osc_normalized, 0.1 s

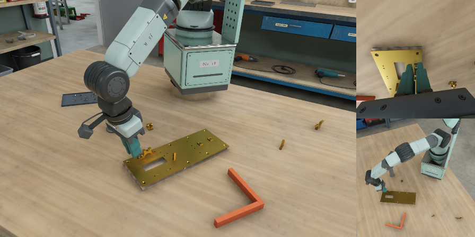R 325 404 56, -23 -12 -97, 46 -89 0, 10. Camera 401 960 506, -28 -80 -53, -95 31 4

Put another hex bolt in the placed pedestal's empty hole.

[0.019, -0.011, 0.078, 0.007, -0.017, -0.007, 0.79]
